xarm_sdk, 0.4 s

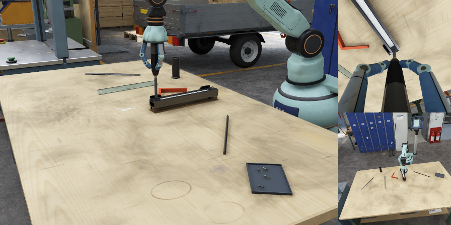R 598 -124 185, 3 0 -100, 86 50 3, 24, tips 0 -19 146, 17 10 146, -17 11 146. Base. Camera 1169 1115 489, -42 -84 -34, -89 46 -1
arm.set_servo_cartesian([597.9, -123.6, 184.8, 178.4, 0.7, 120.2])
arm.set_gripper_position(144)
arm.move_thumb(0.0, -19.4, 145.8)
arm.move_index(17.5, 10.2, 146.3)
arm.move_middle(-17.2, 10.8, 145.9)
base.move(0.0, 0.0, 0.0)

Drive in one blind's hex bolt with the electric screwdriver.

arm.set_servo_cartesian([597.8, -123.5, 180.2, 178.3, 0.7, 120.2])
arm.set_gripper_position(54)
arm.move_thumb(1.0, 7.6, 130.8)
arm.move_index(-18.5, -11.7, 116.4)
arm.move_middle(16.8, -7.2, 119.9)
